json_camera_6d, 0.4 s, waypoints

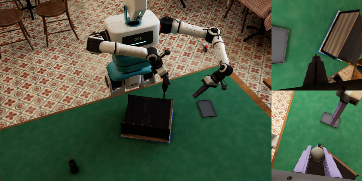R 188 -58 1629, 40 52 75, 37 66 -65, 33. L 380 33 1717, -57 60 56, -72 -5 -69, 2. Base. Camera 2160, -2 -70 -71
{"right": {"position": [0.188, -0.058, 1.629], "rotation": [0.840, -0.538, -0.070, 0.369, 0.661, -0.653], "gripper": 0.033}, "left": {"position": [0.380, 0.033, 1.717], "rotation": [0.386, 0.800, -0.459, -0.724, -0.047, -0.689], "gripper": 0.002}, "base": [0.000, 0.000, 0.000]}

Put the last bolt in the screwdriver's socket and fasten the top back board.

{"right": {"position": [0.188, -0.056, 1.635], "rotation": [0.839, -0.541, -0.062, 0.372, 0.652, -0.660], "gripper": 0.001}, "left": {"position": [0.316, 0.045, 1.702], "rotation": [-0.053, 0.631, -0.774, -0.682, -0.589, -0.434], "gripper": 0.000}, "base": [0.000, 0.000, -0.001]}
